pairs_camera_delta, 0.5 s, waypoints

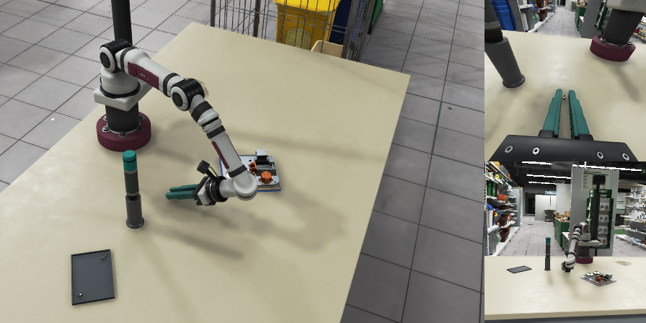R -197 89 1494, -85 10 52, 38 -58 72, 13. Camera 1820, 7 -76 -64

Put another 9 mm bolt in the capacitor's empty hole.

position x=-1 y=+6 z=+4
